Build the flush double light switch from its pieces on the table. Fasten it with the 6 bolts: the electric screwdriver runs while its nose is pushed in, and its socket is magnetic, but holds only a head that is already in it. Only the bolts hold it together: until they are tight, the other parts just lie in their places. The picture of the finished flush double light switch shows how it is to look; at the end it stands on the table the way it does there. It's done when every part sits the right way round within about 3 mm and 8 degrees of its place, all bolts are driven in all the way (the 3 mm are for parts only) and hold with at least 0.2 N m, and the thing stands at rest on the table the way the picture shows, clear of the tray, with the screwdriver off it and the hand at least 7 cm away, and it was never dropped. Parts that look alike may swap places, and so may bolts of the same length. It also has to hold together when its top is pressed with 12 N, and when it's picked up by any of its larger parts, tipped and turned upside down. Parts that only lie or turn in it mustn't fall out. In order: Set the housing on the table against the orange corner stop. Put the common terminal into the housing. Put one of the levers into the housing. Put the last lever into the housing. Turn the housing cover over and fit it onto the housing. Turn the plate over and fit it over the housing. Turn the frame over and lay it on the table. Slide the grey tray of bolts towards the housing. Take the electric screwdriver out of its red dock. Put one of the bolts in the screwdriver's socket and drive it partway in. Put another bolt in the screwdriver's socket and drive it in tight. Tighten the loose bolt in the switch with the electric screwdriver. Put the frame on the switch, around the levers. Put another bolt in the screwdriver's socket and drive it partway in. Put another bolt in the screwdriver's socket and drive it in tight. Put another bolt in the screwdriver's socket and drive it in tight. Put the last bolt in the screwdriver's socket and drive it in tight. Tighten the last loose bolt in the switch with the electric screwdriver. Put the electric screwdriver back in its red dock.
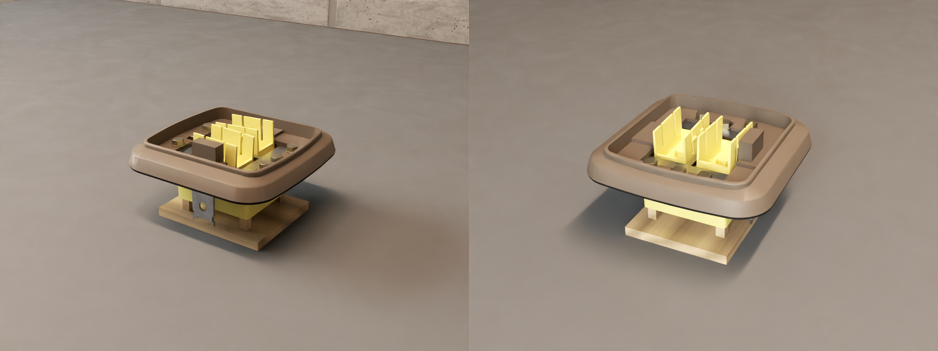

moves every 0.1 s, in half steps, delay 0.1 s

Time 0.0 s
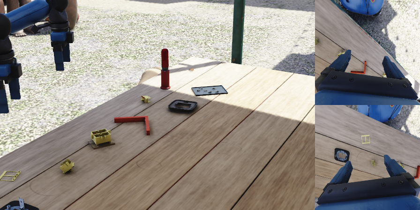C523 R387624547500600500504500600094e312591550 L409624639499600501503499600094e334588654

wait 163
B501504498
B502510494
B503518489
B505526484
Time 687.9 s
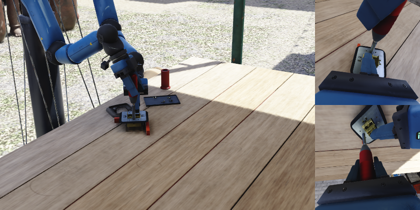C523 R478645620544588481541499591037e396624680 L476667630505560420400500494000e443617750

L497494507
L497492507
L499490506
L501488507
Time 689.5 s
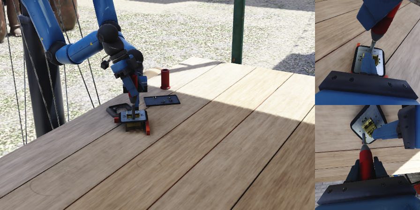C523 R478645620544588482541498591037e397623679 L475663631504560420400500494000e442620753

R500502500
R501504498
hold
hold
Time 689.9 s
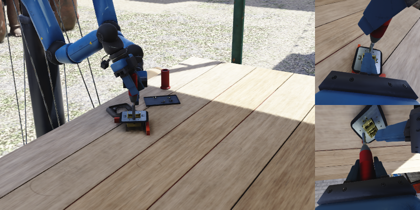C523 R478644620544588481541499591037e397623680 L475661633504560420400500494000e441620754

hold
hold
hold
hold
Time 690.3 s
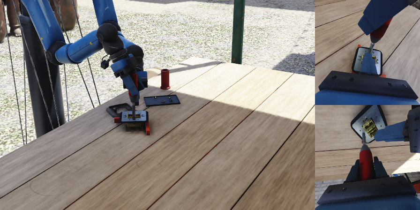C523 R478644620545587481541499591037e397623679 L475661633504560420400500494000e442620753

hold
hold
hold
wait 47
L501500498498504499500
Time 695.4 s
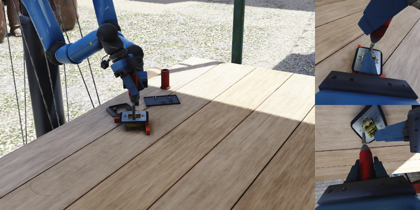C523 R478644620545588481541499591037e397623679 L475661633504560420400500494000e441620753

L498502495496508500500
L495504491493514501500
L492506490491520500500
L491508487488524501500
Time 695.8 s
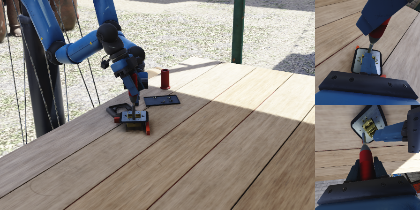C523 R478644620545587481541499591037e397623679 L475662632499558418400499501000e443619753

L492508488488522501500
L494510493493516501500
L497512497496510500500
L499512497
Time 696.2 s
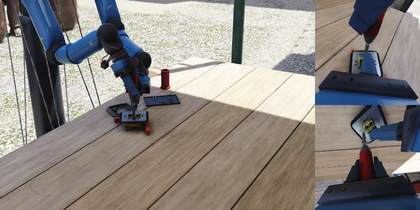C523 R478644620544588481541499591037e397623679 L473664629485551415402499517000e447615749

L500514500
L500512500
L500508500
L500510500
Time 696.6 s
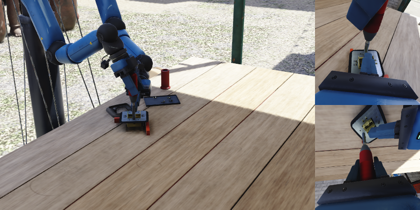C523 R478644620545587481541499591037e397623679 L473666629484550415402500518000e448615748

L500512500
hold
hold
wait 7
R500502500500496500500
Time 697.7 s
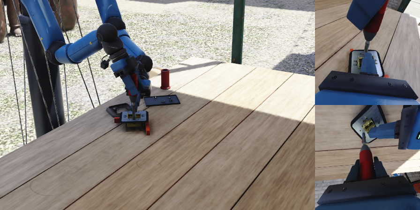C523 R478644620545587481541499591037e396624680 L473666629484549415402500518000e448615748

R500500500
R500498500502496501500
R501494498501494503500
R501490498
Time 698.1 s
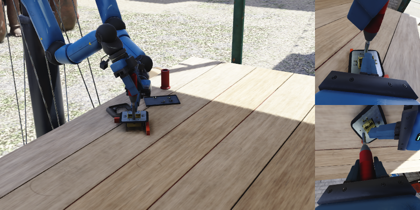C523 R478644620546587482538499593037e396624680 L473666629484550415402500518000e448615748

R501484498
R500484500
R500490500
R501494498
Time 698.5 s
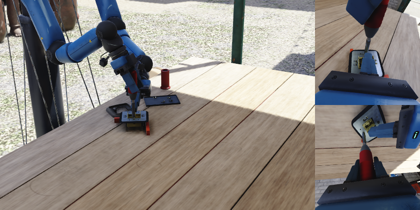C523 R478641621545588483537499593037e397623679 L473666629484549415402500518000e448615748

hold
R501498498
R501498498
hold
hold
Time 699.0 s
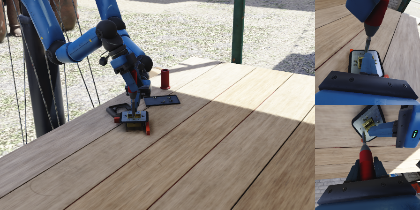C523 R478641620545588483537499593037e398623678 L473666629484550415402500518000e448615748

hold
hold
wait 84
R500496500 L499510502
R500494500 L499508502
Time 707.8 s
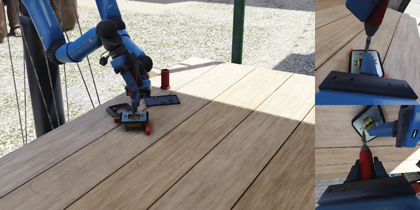C523 R478641620545588483537499593037e398623678 L473666629484549415402500518000e448615748

R500490500 L499502502
R500486500 L499496502
R500486500 L497492501
R500488500 L498488499
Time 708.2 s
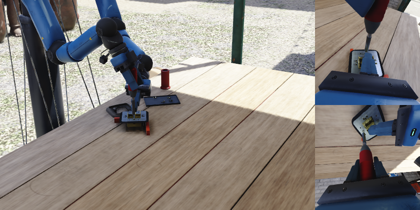C523 R478639620545588483537499593037e398622678 L473665629484550415402500518000e447615749

R499490502 L498490499
L499494502
hold
hold
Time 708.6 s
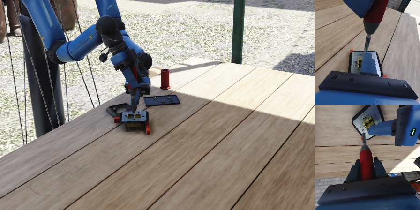C523 R478637620545588483537499593037e398622677 L472664629484551415402500518000e447616749

hold
hold
hold
hold
hold
hold
hold
hold
hold
hold
hold
hold
hold
hold
hold
hold
hold
hold
hold
hold
hold
hold
L500498500
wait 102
L497498503501504498527
L493494510503508497500
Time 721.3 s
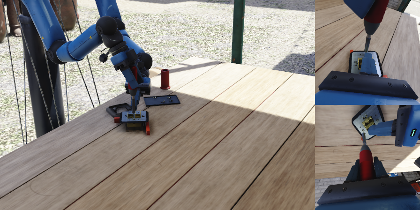C523 R478637620545588483537499593037e398622678 L472664629484551415402500519000e447616749

L488490521510516493500
L478486534517526486500
L471484548524534482500
L466486559529542480500
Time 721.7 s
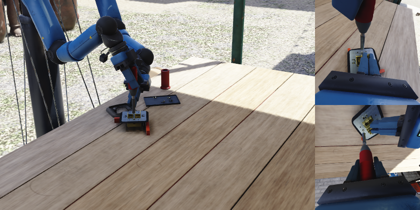C523 R478637620545588483537499593037e398622678 L470662633477558422405504530013e447617751

L463490565530546479500
L463496566530546479500
L463504566530548479500
L465508565532548479500
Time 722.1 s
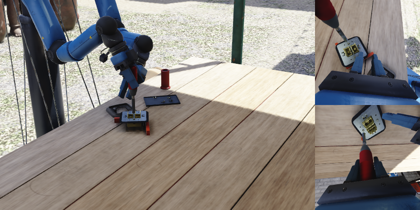C523 R478637620545588483537499593037e398622678 L461660649466579450424508564027e446617751

L469512563530544479500
L471514557527540479500
L476514548522532486500
L483508532515522491500
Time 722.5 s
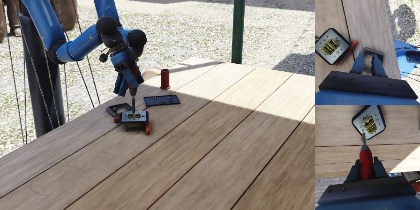C523 R478637620545588483537499593037e398622678 L455663662467592478448502586027e443617749

L492506518509514495500
L496502505503506497500
hold
hold
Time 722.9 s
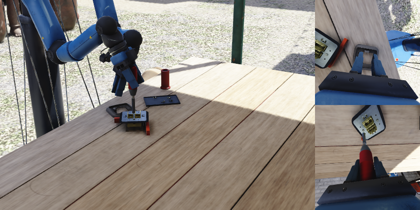C523 R478637620545588483537499593037e398622678 L454664665469594486456499590027e442617748

L499498502
hold
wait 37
L497504501
L496510500
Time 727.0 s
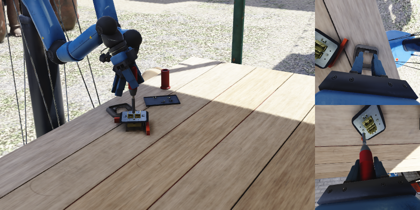C523 R478637620545588483537499593037e398622678 L453664665469594486455499590027e442617748

L493520497
L487532494
L484540492
L485542493
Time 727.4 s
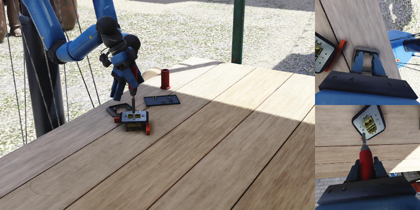C523 R478637620545588483537499593037e398622678 L451670664469594486456498590027e442617748

L486538496
L488530497
L491522496
L495514497
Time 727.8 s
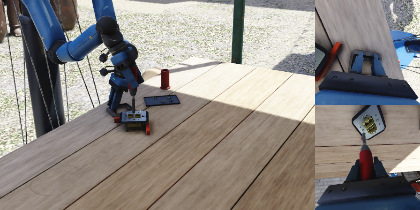C523 R478637620545588483537499593037e398622678 L448678663469594486456498590027e440616747

L498510499
hold
hold
L499498502498500499473
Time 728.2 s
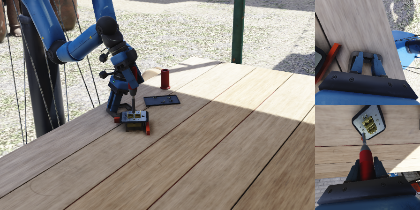C523 R478637620545588483537499593037e398622678 L448680663469594486456498590027e440616747

L499498502
L500498500500500500500
hold
hold
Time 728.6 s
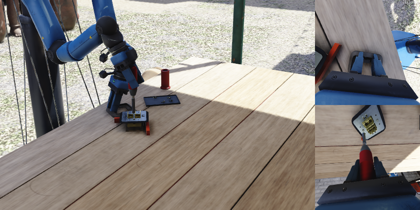C523 R478637620545588483537499593037e398622678 L448679663469594486456499590018e440616747

hold
hold
L499494502
L500486500
L500472500
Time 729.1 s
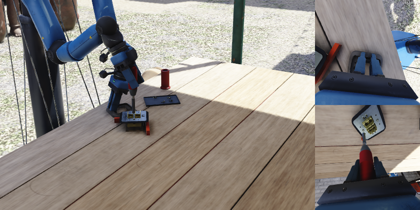C523 R478637620545588483537499593037e398622678 L448679663469594486455499590017e440616747

L500458500
L499458502
L498464499
L498476499
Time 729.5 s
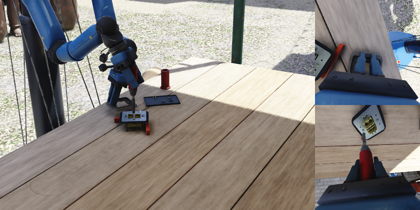C523 R478637620545588483537499593037e398622678 L448672663469594486455499590017e440617748

L500486500
hold
hold
hold
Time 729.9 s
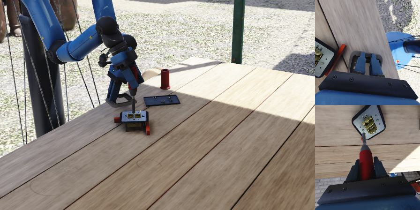C523 R478637620545588483537499593037e398622678 L448668663469594486456499590017e440616747

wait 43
L500496500497500497500
L500494500493500490500
L503488499489500482500
L508482497482500472500
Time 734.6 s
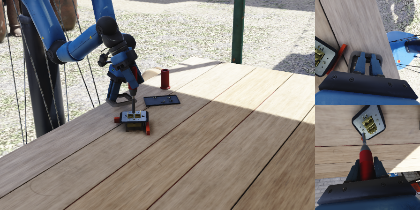C523 R478638620545588483537499593037e398622678 L449667662474595482456504589017e438619750

L509482495479500468500
L506484496482500472500
L503488497487500481500
L501494498493500490500
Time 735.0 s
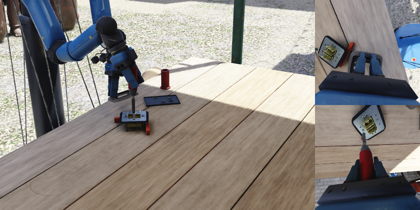C523 R478637620545588483537499593037e398622678 L450664662493595471459524588017e434623756

R500498500
hold
hold
hold
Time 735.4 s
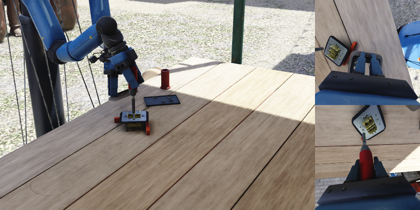C523 R478637620545588483537499593037e398622677 L450664661497595468460528587017e433623757

hold
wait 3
B500496500
B500488500
B500477500
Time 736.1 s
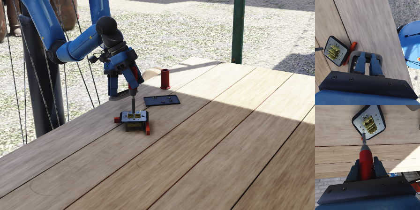C523 R478637620545588483537499593037e398622677 L450664661497595468460528587017e433623756

B499467500
B499459500
B500453500
B500449500
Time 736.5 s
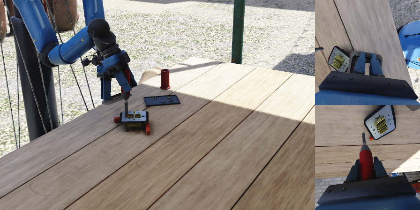C523 R471637609545588483537500593037e391622666 L443664650497595468460528587017e425623745

B499448500
B499449500
B499451500
B499456500
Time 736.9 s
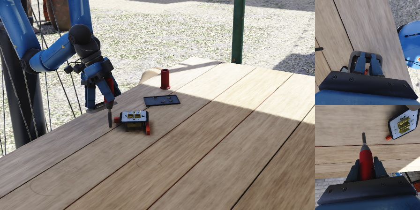C523 R458638589545588483537499593037e378622646 L430664630497595468460528587017e413623726

B500463500
B500471499
B500481500
B500492500
